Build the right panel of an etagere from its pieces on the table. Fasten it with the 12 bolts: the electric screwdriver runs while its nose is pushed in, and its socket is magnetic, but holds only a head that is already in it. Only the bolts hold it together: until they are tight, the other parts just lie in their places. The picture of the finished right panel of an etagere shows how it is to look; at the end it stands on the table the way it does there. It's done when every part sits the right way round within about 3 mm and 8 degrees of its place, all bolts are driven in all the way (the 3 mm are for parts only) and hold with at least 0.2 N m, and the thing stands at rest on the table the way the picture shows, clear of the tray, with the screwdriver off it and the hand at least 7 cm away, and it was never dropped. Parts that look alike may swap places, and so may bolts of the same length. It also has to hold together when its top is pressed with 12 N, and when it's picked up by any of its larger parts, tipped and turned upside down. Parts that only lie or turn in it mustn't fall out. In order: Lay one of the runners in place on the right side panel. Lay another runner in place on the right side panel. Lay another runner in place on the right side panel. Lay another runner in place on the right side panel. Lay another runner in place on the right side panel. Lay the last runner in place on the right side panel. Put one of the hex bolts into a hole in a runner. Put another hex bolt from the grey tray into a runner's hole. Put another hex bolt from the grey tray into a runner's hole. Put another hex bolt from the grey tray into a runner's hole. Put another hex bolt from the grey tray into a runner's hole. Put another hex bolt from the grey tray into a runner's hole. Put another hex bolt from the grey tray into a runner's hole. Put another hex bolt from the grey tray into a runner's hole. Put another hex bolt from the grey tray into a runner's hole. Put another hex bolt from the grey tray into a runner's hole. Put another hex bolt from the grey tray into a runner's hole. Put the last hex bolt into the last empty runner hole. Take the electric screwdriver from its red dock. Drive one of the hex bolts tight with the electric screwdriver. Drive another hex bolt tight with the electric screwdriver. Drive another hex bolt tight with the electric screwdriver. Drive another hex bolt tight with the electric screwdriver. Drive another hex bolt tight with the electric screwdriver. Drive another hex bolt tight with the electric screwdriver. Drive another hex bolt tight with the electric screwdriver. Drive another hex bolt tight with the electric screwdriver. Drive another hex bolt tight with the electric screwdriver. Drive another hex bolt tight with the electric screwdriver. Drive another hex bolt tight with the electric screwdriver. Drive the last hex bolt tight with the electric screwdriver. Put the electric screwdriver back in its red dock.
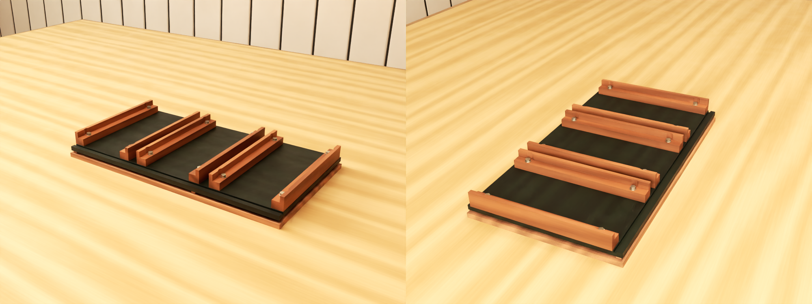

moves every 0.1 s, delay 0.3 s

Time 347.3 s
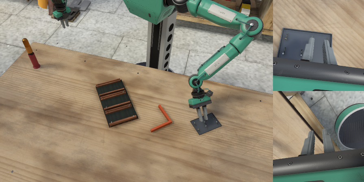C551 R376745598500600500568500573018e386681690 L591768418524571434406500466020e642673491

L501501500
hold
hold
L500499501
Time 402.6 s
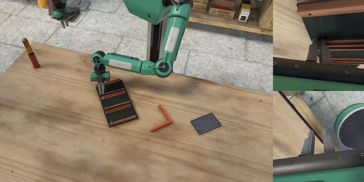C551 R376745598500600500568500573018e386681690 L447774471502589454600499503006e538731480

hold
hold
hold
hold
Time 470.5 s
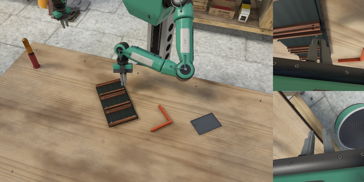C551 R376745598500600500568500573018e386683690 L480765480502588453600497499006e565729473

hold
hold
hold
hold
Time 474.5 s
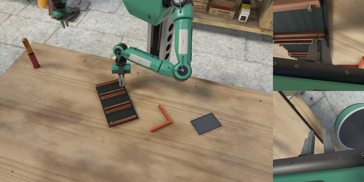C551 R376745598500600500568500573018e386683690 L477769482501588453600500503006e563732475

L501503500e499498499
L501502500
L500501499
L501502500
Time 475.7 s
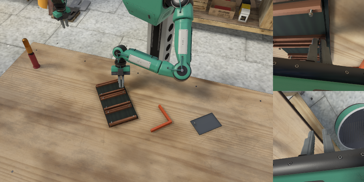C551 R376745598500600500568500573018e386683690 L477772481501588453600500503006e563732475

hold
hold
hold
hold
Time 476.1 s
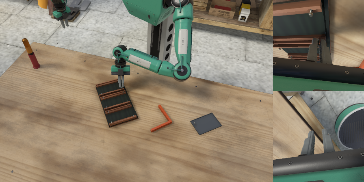C551 R376745598500600500568500573018e386682690 L477772482501588453600500503006e563732475

hold
hold
hold
hold
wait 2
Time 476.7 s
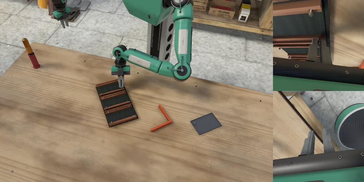C551 R376745598500600500568500573018e386682690 L477772482501588453600500503006e563732475

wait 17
L501498500
hold
hold
L502500501
L502501500
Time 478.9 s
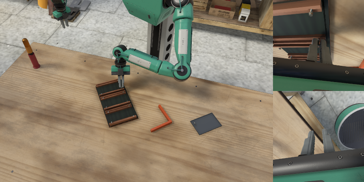C551 R376745598500600500568500573018e386682690 L477772481501588453600500503006e563732475

L501502500
L501502500
L501502500
L501502500
L501503500
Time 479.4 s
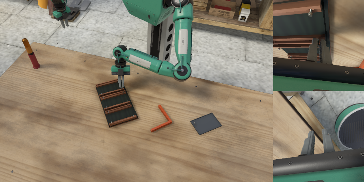C551 R376745598500600500568500573018e386682690 L477772481501588453600500503006e563732475

L501504501
hold
hold
L501500500
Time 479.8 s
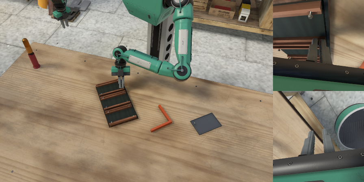C551 R376745598500600500568500573018e386682690 L477773481501588453600500503006e563733475

hold
hold
hold
hold
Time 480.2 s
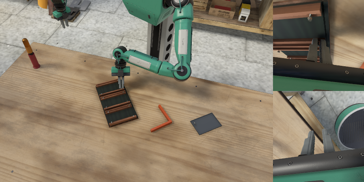C551 R376745598500600500568500573018e386682690 L477774482501588453600500503006e563733476

hold
hold
hold
hold
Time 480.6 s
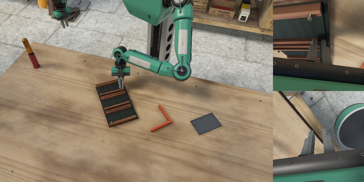C551 R376745598500600500568500573018e386682690 L477774482501588453600500503006e563733476

hold
hold
hold
hold
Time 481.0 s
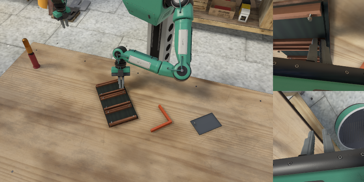C551 R376745598500600500568500573018e386682690 L477774482501588453600500503006e563733476

hold
hold
hold
hold
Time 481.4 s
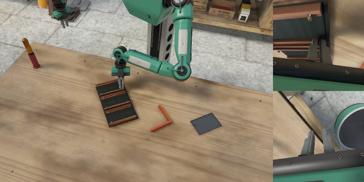C551 R376745598500600500568500573018e386682690 L477774482501588453600500503006e563733476

L501500500500500500507
hold
L502500500
hold
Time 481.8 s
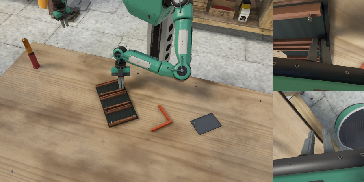C551 R376745598500600500568500573018e386682690 L477774482501588453600500503006e563733476

L502499500
L502496500
L502490498
L504483493500503499500
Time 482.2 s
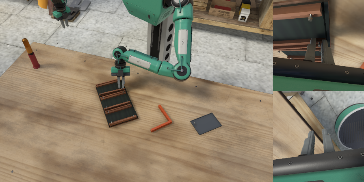C551 R376745598500600500568500573018e386683690 L477774482501588453600500503013e563733476

L508479486499507496505
L514482474498512492500
L519487464498517489500e520472483
L522491456498520487500
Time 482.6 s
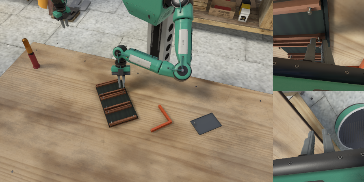C551 R376745598500600500568500573018e386682690 L477771480501588453600499501013e564732474

L524493453498521486500
L524494453498521486500
L524493453498521485504e524471491
L525494455499520485500
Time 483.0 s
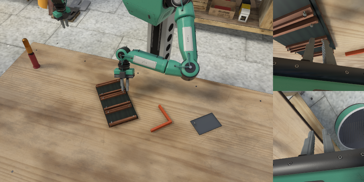C551 R376745598500600500568500573018e386683690 L484765466503586450596484478018e572721468

L526494456499521485500
L527496462498521484500
L530498467498522483500
L534499472499522482500
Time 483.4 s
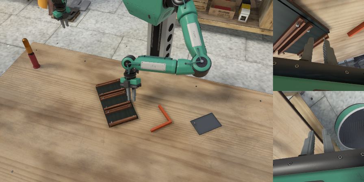C551 R376745598500600500568500573018e386682690 L494762445506584446579463451022e583709464

L536499477499522482503e525481502
L537500479499522481500
L537500480499522481496
L536500480500522481500
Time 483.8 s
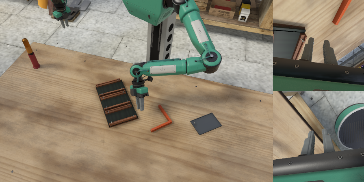C551 R376745598500600500568500573018e386682690 L507762430509581443547446431022e594701464

L536500480500522481500
L537501480500522480500
L537501482500521480500
L538501485500521479500
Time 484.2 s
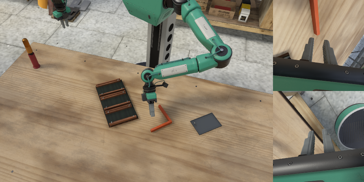C551 R376745598500600500568500573018e386683690 L523762421512578438505437422021e605694466

L539502490500520479503
L542504499501520479500
L544507507501520479496
L546507511501520478500
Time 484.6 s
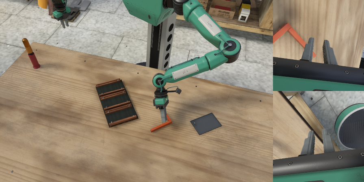C551 R376745598500600500568500573018e386683690 L539763413514574434462443427021e615689470

L547506512501519478500
L549506513502519478500
L547505512502518479500
L541507510501516481500
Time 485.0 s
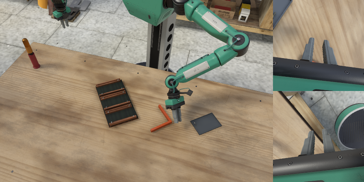C551 R376745598500600500568500573018e386683690 L557765414517570430426462444020e627685477

L533509509501513484500
L521511506501508489500
L510509502500503495500
L503505501500501498500
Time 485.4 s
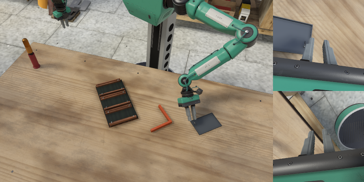C551 R376745598500600500568500573018e386683690 L575768418519566428408487464020e638679486

hold
hold
hold
hold
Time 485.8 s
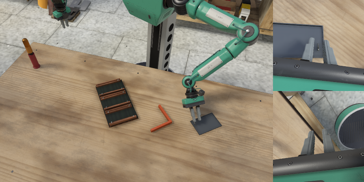C551 R376745598500600500568500573018e386683690 L583772420520564426403500474020e639679488

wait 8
L501499501
hold
hold
hold
hold
L500501500500500500496
L499504500
L498507500
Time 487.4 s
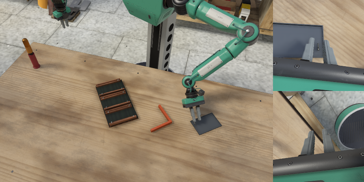C551 R376745598500600500568500573018e386683690 L583772420520564426404501474020e639679488

L498511501500499501500
L499512501
L499508501500499500500
L500504501500500500496
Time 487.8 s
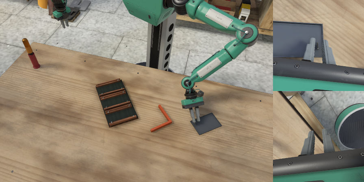C551 R376745598500600500568500573018e386683690 L582775420520564426404500474016e638680487

L501501501500500500500
L502499501500500500495
L502499501
L502500501
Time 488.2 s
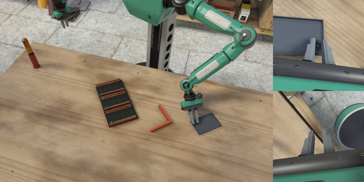C551 R376745598500600500568500573018e386683690 L582778420521564426404500473012e636682485

hold
L501501501
L501502501
L500502501500500500497
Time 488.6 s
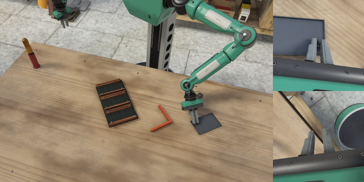C551 R376745598500600500568500573018e386683690 L582778420521565427404500473009e636681485

hold
hold
hold
hold
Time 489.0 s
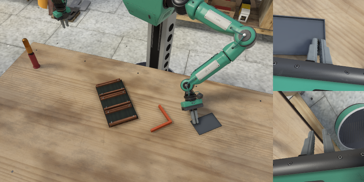C551 R376745598500600500568500573018e386683690 L582779420521564426404500473006e636682485

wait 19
L501500501
L501496501
L499491502
L492485504502500501500
L483482508505500502500
L472485514508500503500
L463489518510500504500
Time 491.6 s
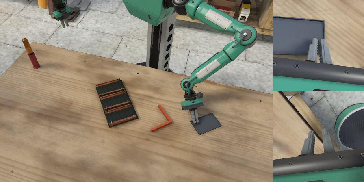C551 R376745598500600500568500573018e386683690 L582777421521565427404500473006e637681485

L457491521512500504500e485503486
L455491522513500505500
L453491522513500505500
L453491522513500505500
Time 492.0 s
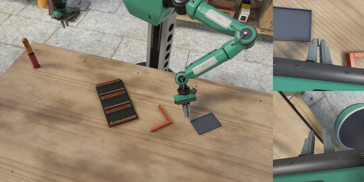C551 R376745598500600500568500573018e386683690 L571771426518573434404499473006e636681485

L453491522512500505500e475505481
L454493522513500505500
L454494521513500505500
L455496520513499505500
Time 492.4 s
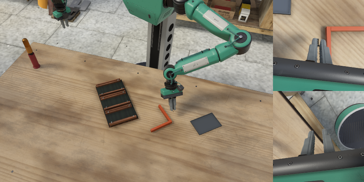C551 R376745598500600500568500573018e386682690 L550768435512585450404498472006e628683478

L453496520513499505500
L453496521513500505500e465505482
L454496522513500505500
L454496522513500505500
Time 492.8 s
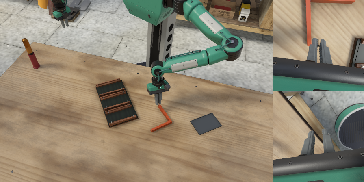C551 R376745598500600500568500573018e386682690 L530766444506594467404496471006e616686470

L454496522513500505500
L454496522513500505500
L455496522513500505500
L454496523513500505500
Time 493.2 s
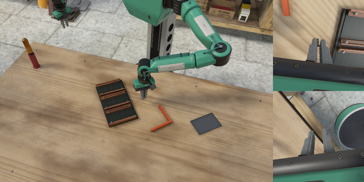C551 R376745598500600500568500573018e386683690 L507764455499599489405495470006e601688463

L453497524513500505500e462508494
L453499524513500505500
L453501523513500505500
L453502524513500505500
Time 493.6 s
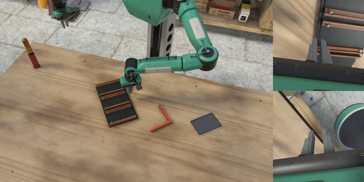C551 R376745598500600500568500573018e386683690 L489763463493600506405495469006e585693460

L454502523513500505500
L454503523513499505500e461515505
L455503522513499505500
L457502520512500505500
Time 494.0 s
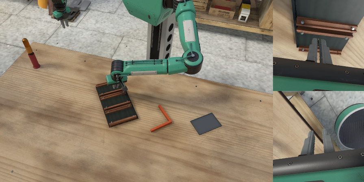C551 R376745598500600500568500573018e386683690 L466763475486595528405495468006e568698459

L467505516509500504500
L478508511506500503500
L489510505
L497510501501499501500
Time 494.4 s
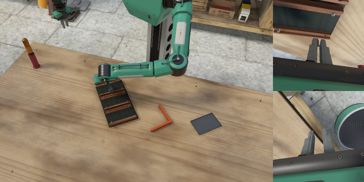C551 R376745598500600500568500573018e386682690 L446765484480587545406495467006e552705462

L501506501
L501501500500500501500
hold
hold
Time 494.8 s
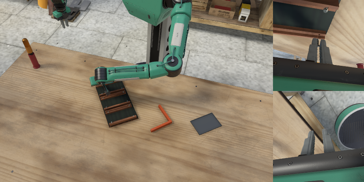C551 R376745598500600500568500573018e386682690 L442769486478585549406495466006e546710465

hold
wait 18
L501501501
L500503501
L500504501
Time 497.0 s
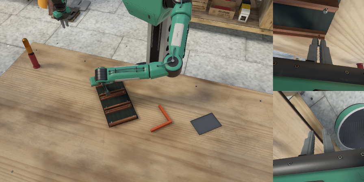C551 R376745598500600500568500573018e386682690 L442769486478585549406495466006e546710465

L500503500
L500503500
L501503500
L501502500
